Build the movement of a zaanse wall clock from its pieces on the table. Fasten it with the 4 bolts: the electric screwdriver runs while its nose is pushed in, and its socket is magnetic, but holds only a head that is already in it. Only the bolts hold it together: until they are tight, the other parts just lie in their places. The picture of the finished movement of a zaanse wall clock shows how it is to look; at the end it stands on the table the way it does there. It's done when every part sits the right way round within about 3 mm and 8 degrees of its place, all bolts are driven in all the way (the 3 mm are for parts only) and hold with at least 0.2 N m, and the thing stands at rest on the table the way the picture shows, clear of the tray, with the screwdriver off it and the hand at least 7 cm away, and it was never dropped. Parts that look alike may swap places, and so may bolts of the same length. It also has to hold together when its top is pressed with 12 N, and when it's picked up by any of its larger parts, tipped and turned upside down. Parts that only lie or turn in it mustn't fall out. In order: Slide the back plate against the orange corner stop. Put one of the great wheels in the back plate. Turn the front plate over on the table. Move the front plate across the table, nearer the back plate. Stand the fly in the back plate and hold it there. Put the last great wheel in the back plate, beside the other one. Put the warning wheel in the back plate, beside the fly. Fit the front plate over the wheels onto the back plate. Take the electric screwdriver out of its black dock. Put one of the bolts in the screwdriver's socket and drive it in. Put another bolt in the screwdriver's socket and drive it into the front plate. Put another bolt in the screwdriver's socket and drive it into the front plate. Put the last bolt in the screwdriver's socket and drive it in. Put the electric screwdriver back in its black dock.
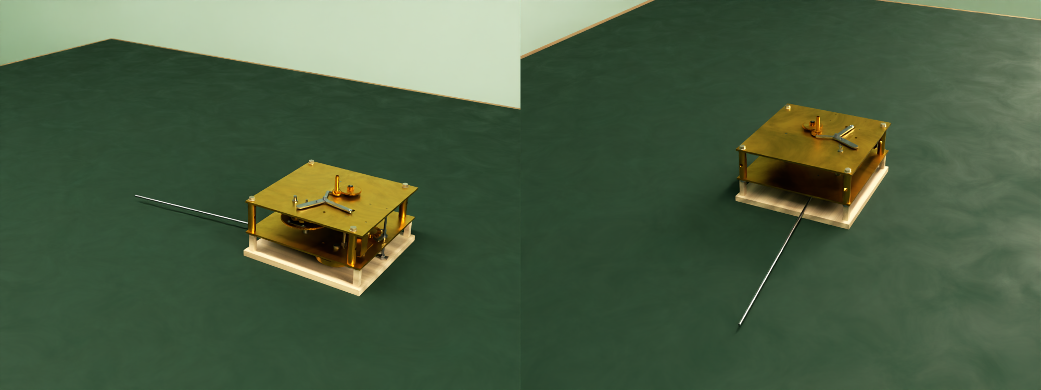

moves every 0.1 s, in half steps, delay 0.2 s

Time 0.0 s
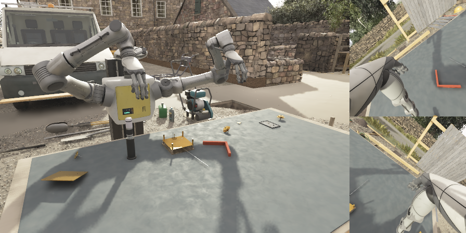C519 R465551470498600500544501410104t509490633i525612635m507613635r489613631e374532472 L580548540500600497455503589104t509510633i525388635m506387635r489387631e578556630

R497498501 L497498501
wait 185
Ri500501500
Rt499495498i500508497m500503498r500501499
Rt498485493i500520489m500513493r500508496
Rt497477487i500526482m500523485r500518489
Rt498476484i500521483m500523482r500525482
Ri500513485m500514487r500518485
Rm500509490r500513487
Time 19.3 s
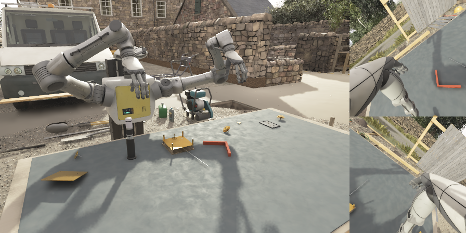C519 R465551470498600500544501410104t507476627i525630627m507625628r489621627e374532472 L580548540500600497455503589104t509510633i525388635m506387635r489387631e578556630

Rt500497497m500505495
Rt500499499r500504496
hold
hold
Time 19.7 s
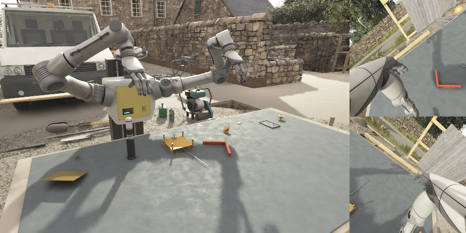C519 R465551470498600500544501410104t506461615i525642612m507641613r488642609e374532472 L580548540500600497455503589104t509510633i525388635m506387635r489387631e578556630

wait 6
R499502504500504500500i500499501r500498503
R505506511500510500500t499504503i500496502m500499501e509490504
R517514518498520499500t499512508i500492505m500496502r500496504e522474510
R529526529498532499500t498523514i499486508m500492504e539458517
R539538539500542500500t497524512i499486508m500491505r500495504e560448526
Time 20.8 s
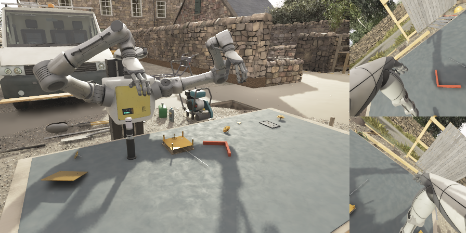C519 R466551470498600500541501409104t506461615i525641613m507642612r488642610e375531472 L580548540500600497455503589104t509510633i525388635m506387635r489387631e578556630

R544544546500550500500t497526511i499484509m500489507e577444533
R546548550500554500500t497513504i500492505m500494505r500496504e590448539
R546552550500554500500t497501499i500499502m500498503r500498502e599454543
R547556549500554500500t497476487i501513496m500504501e600460548
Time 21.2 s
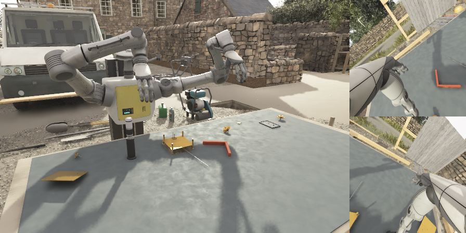C519 R473559477498600501513501401104t508487630i524625622m507632618r489637614e387521477 L580548540500600497455503589104t509510633i525388635m506387635r489387631e578556630

R545558547498554499500t497477487e602462557
R545560547498554499500t498483490i501508496m500503500e601468566
R547562549500554500500e603476572
R548564547501552498500e602486574
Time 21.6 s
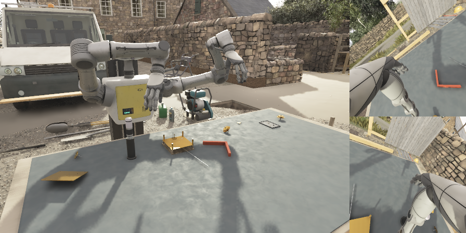C519 R482572487499600501472501404104t508480627i525632622m507633621r489635616e408512488 L580548540500600497455503589104t509510633i525388635m506387635r489387631e578556630

R543566544501552498500e597508561
R541570542500550500500
R541572542500550500500
R542572541499548497500
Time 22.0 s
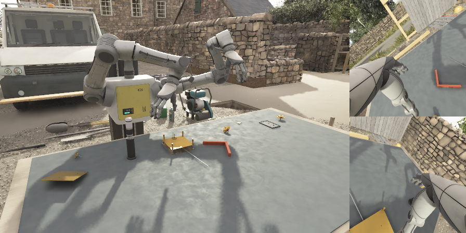C519 R492586498499600502437501422104t508480627i525633620m507634621r489635616e429509503 L580548541500600497455503589104t509510633i525388635m506387635r489387631e578556630

R539568539499544497500
R531554533501534498500
R518536524501522498500
R507518512500512500500
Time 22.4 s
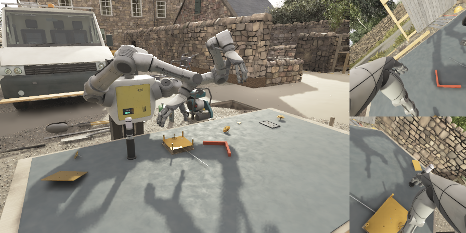C519 R500601507500600501413500450104t508480627i525633620m507634621r489635616e446522507 L580548540500600497455503589104t509510633i525388635m506387635r489387631e578556630

R499506504
R497500501501500498500
hold
R497498501
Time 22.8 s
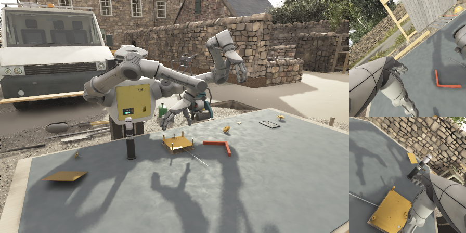C519 R503607510500600501408500460104t508480627i525633620m507634621r489635616e451527509 L580548540500600497455503589104t509510633i525388635m506387635r489387631e578556630

hold
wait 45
R497506501
R497516501
R497532501
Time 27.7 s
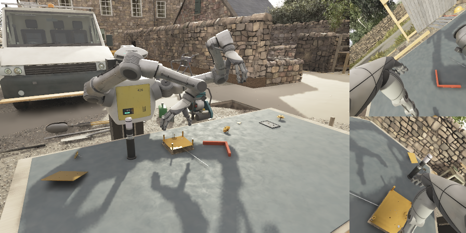C519 R503607510500600502408501460104t508480627i525633620m507634621r489635616e450527508 L580548540500600497455503589104t509510633i525388635m506387635r489387631e578556630

R496546499501500498500e512524496
R496556499
R496560499t499489496i500497503m500496503r500496504
R494560501i500499501m500499501r500498502
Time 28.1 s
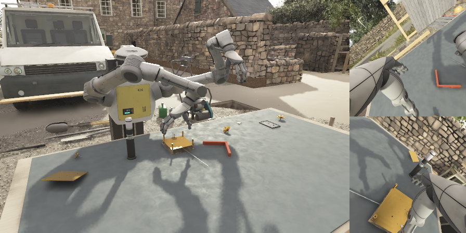C519 R503613510500600502408501460104t508480627i525633620m507634621r489635616e452530508 L580548540500600497455503589104t509510633i525388635m506387635r489387631e578556630

R496552502t499495499i500496504m500496504r500495504
R496538502t500503501m500498502
R497524501t500501501i500499501m500498501
R497512501t500503501i500499500m500499500r500498501
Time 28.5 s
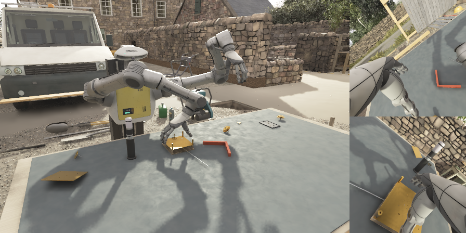C519 R502626510501600502408501460104t506470623i525631622m507632623r489632619e454537506 L580548540500600497455503589104t509510633i525388635m506387635r489387631e578556630

R497504501t499504502i500496502m500497501
Rt499513506i500491504m500495502
R497500501t498523509i499486506m500492503
Rt498525508i499486505m500492502r500495504
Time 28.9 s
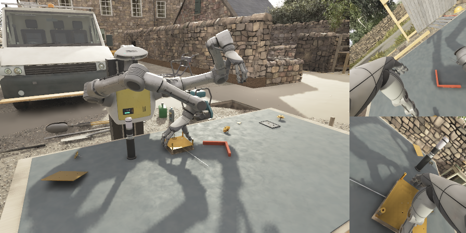C519 R502630510501600502408502460104t507474626i525628624m507629625r489629621e455540506 L580548540500600497455503589104t509510633i525388635m506387635r489387631e578556630

Rt498523506i499488505m500490504r500494504
R496500499t500498497i500503501m500502502r500497503
Rt499493495i500508498m500507499r500503498
Rt498495498i500503499m500504499r500502499
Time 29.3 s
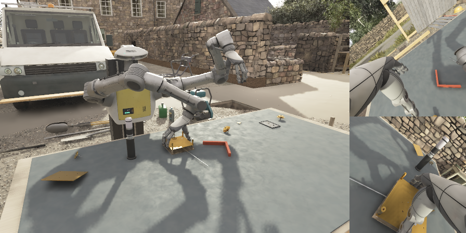C519 R503630510501600503408502460104t508481629i525620628m507621628r489625624e455540506 L580548541500600497455503589104t509510633i525388635m506387635r489387631e578556630

Rt498507504i500493502m500496501r500497502
Rt499525507i500482506m500488504r500492505
Rt499528506i500483506m500488504r500491505
Rt500532505i499482507m500487505r500493504
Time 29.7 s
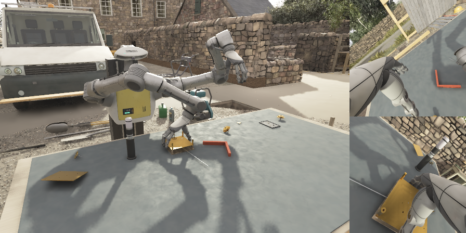C519 R503630510501600502408502460104t507477628i525623628m507624628r489625624e455540506 L580548540500600497455503589104t509510633i525388635m506387635r489387631e578556630

Rt500530504i499479507r500495501
Rt500530505r500495501
Rt500530505m500491502r500495501
R497496501t500530505r500497501
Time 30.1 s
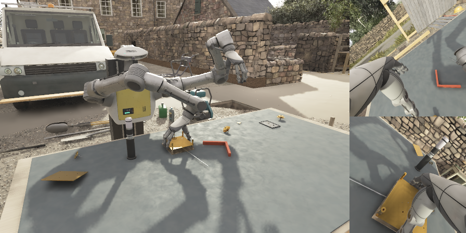C519 R503630510501600502408501460104t508481628i525620631m507617633r489619628e455540506 L580548540500600497455503589104t509510633i525388635m506387635r489387631e578556630

Rt500531505
Rt499530505i499478506r500496501
Rt499530505
Rt499530505
Rt499530505
Rt499530505
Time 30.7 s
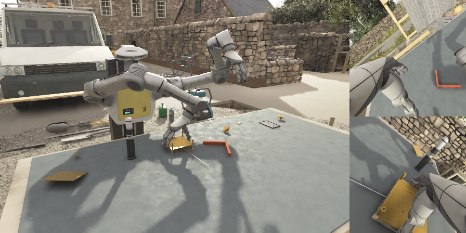C519 R503630510500600502408501460104t508482629i525620631m507618633r489620628e455540506 L580548540500600497455503589104t509510633i525388635m506387635r489387631e578556630

Rt499530505
Rt499531505
Rt499531505m500491501
Rt499531505
Rt499531505
Rt499531505r501495502
Rt499531505
Rt499531505
Rt499531505r500494502
Rt499531505
Rt499532505
Rt499532505m500492501
Rt499532505r500493502
Rt499532505
Rt499532505
Rt499532505
Rt499532505
Rt499532505
Rt499532505
Rt499533505
Rt499533505
Rt499533505
Rt499533505m500492500
Rt499533505
Rt499533505
Rt499533505
Rt499533505
Rt499533505m500493501
Rt499533505
Rt499533505
Rt499534505
Rt499534505
Rt499534505
Rt499534505
Rt499534505
Rt499534505
Rt499534505
Rt499534505r501492502
Rt499534505
Rt499534505
Rt499534505
Rt499534505
Rt499535505
Rt499535505
Rt499535505
Rt499535505
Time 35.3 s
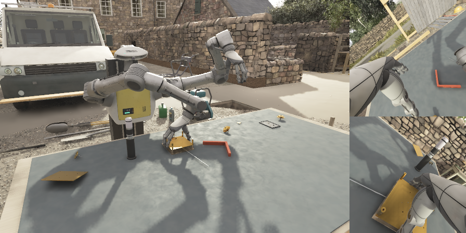C519 R503630510501600502408501460104t508482629i525620631m507618632r489619628e455540506 L580548540500600497455503589104t509510633i525388635m506387635r489387631e578556630

Rt499535505
Rt499535505
Rt499535505r500492502
Rt499535505
Rt499535505
Rt499535505i498478506
Rt499535505
Rt499535505
Rt499535505i499478506
Rt499535505
Rt499536505
Rt499536505
Rt499536505
Rt499536505
R497498501501498498500t499536505
R497498501501494498500t499536505
R497498501500486500500t499536505
R500498500500478500500t499536505
R499498502501470498500t499536504
R499498502501466498500t499536504
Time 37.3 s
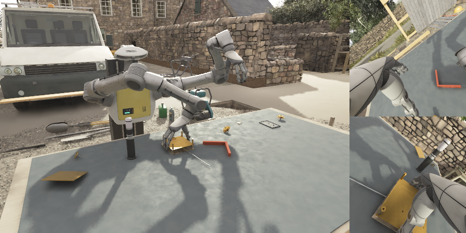C519 R503630510500600502411501454104t508482629i524621631m507618632r489619628e455539506 L580548540500600497455503589104t509510633i525388635m506387635r489387631e578556630

R499498502500466500500t499536504
R499498502500470500500t498535504m501492501
R499498502500478500500t498534504
R499498502501486498500t498534504i500476507
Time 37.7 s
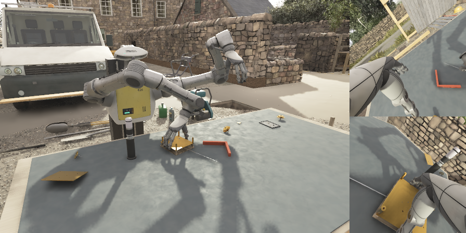C519 R503630509500600502424501435104t508484630i524622630m507619632r489620628e454536507 L580548540500600497455503589104t509510633i525388635m506387635r489387631e578556630

R497498501502492501500t498534504
Rt498534504
R499498502500498500500t498534504r500490503
Rt498534504
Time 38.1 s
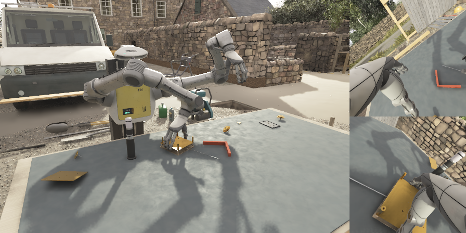C519 R504630509500600502430502429104t508484630i525622630m507619632r489621628e453535507 L580548540500600497455503589104t509510633i525388635m506387635r489387631e578556630

Rt498534504
R497498501t497534504
R497502501t498525504i499482506m500493501r500492503
Rt499508502i500494502m500498500r500497501
Rt500500499i500501500m500501500r500501500
Rt500499500r500501499
Rt500500499i500500499m500501499r500501499
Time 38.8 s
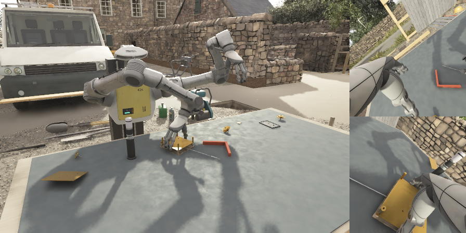C519 R504630509500600502430502428104t508483629i525623630m507620632r489621628e454535507 L580548540500600497455503589104t509510633i525388635m506387635r489387631e578556630

Rt500500499i500499500m500501499r500501499
Rt500498498i500502498m500503497r500503498
Rt499494497i500506494m500506495r500506496
Rt499489496i500507492m500508493r500508494
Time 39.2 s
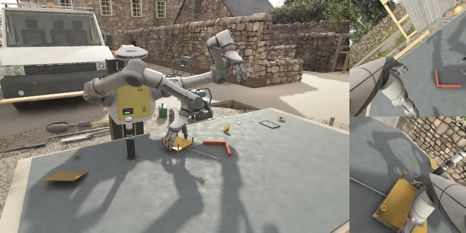C519 R504630509500600502430502428104t508481628i525625629m507622631r489623626e454535507 L580548540500600497455503589104t509510633i525388635m506387635r489387631e578556630

Rt499488494i500507492m499510492r500509492
Rt499491493
Rt500496495i500503499
Rt500500498i500501500
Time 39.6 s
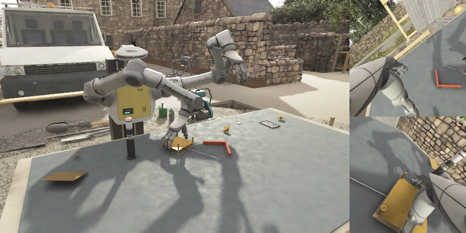C519 R504630509500600502430502428104t506470624i525632621m507631623r489632619e454535507 L580548540500600497455503589104t509510633i525388635m506387635r489387631e578556630

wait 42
Lm500501500
Li498500500m499513501r500507501
Li495500500m499546486r499535497
Li493500500m499557464r500565471
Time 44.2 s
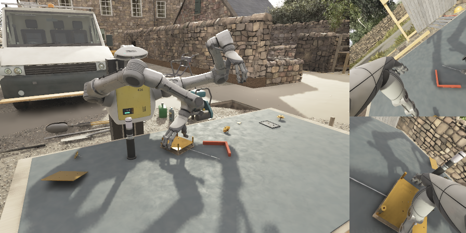C519 R504630509500600502430502428104t506468620i525634620m506634621r489634617e454535507 L580548540500600497455503589104t509510633i525388635m506388635r489387631e578556630

Li494500500m501548451r500558448
Li496500500m501522463r503531446
Lm501506483r501507467
Lm501502493
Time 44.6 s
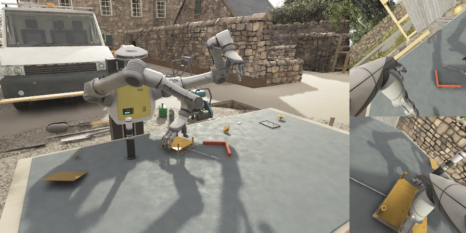C519 R504630509500600502430502428104t506468620i525634620m506634621r489634617e454535507 L580548540500600497455503589075t509510633i518388635m506450594r489455593e578556630

Lm500500495
Lr500500499
hold
hold
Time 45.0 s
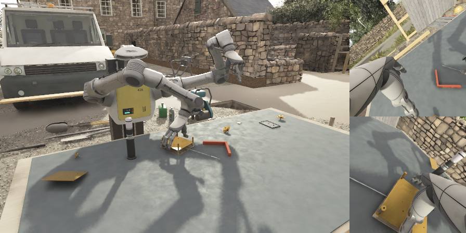C519 R504630509500600502430502428104t506468620i525634620m506634621r489634617e454535507 L580548540500600497455503589073t509510633i516390635m507453582r489457572e578556630

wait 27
L499494497498498499500
L506486487489494498500e500498500
L516472472479488495500e497492505
L528454459467480492500e494486508
L538432448454476486500e495482511
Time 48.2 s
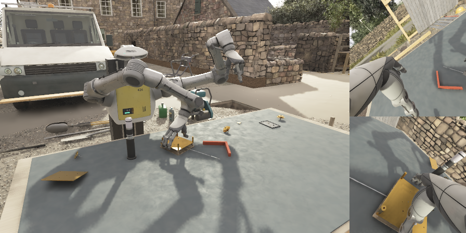C519 R504630509500600502430502428104t506468620i525634620m506634621r489634617e454535507 L581547539501600494453506588073t509510633i516390635m506453581r489457571e578556630

L544408443443476481500e492476519
L544390445435480475500e489474524
L537374453431486470500e487476527
L523364462429496466500e486474532
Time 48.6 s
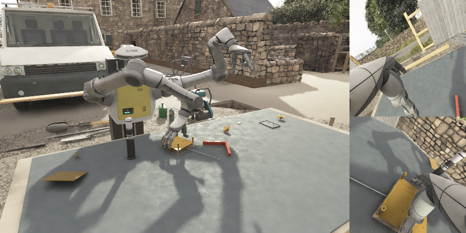C519 R504630509500600502430502428104t506468620i525634620m506634621r489634617e454535507 L590533528512593466442535574073t509510633i516390635m506453581r489457571e577552631

L505366475432504461500e484476538
L487380487439512461500e483478539
L468404493451522462500e481484538
L455434496464528464500e483486536
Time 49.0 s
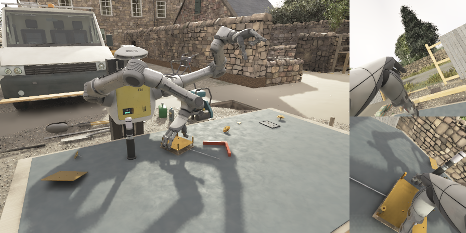C519 R504630509500600502430502428104t506468620i525634620m506634621r489634617e454535507 L597504519533562429452576544073t509510633i516390635m506453581r489457571e574546637

L448464499479530467500
L450488500490528472500e488492528
L457506500497526479500
L464514500502520487500
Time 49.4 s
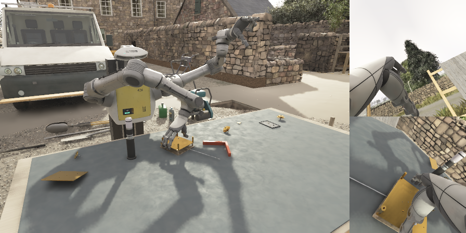C519 R504630509500600502430502428104t506468620i525634620m506634621r489634617e453535507 L588488517531533411480594528073t509510633i516390635m506453581r489457571e570543644

L477514499503514492500
L487506501
L494500501501504498500
hold
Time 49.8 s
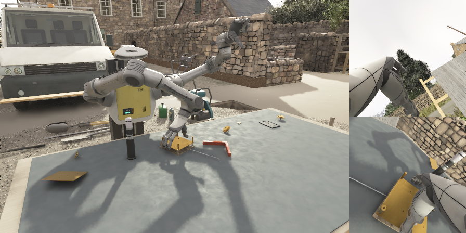C519 R504630509500600502430502428104t506468620i525634620m506634621r489634617e454535507 L581490517522530407495595529073t509510633i516390635m506453581r489457571e569542648

hold
hold
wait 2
L492498502501502498500
L481506499503506492500
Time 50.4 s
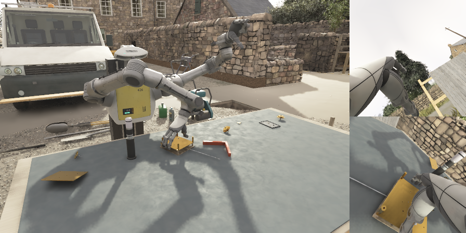C519 R504630509500600502430502428104t506468620i525634620m506634621r489634617e454535507 L581490517521530407496595530073t509510633i516390635m506453581r489457571e569542648

L467520499506514487500
L453544497514522483500
L445572499526528479500
L443606502539530478500
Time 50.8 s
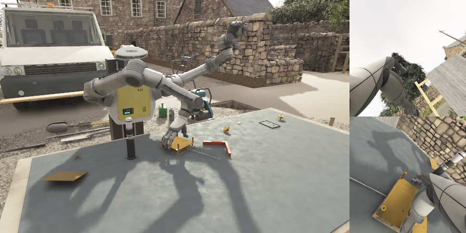C519 R504630509500600502430502428104t506468620i525634620m506634621r489634617e454535507 L576494516516532407505594533073t509510633i516390635m506453581r489457571e568542649

L451644515553530478500
L473684533569524479500e491500520
L495702557581516484500
L517710582588506487500e494506520
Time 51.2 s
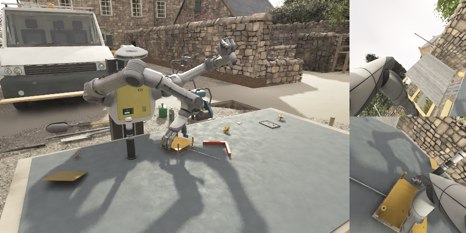C519 R504630509500600502430502428104t506468620i525634620m506634621r489634617e454535507 L565520517506557418528578556073t509510633i516390635m506453581r489457571e566541653

L540702602590494491500
L550676616587486493500
L554646616578480495500e496508509
L548604605564478495500
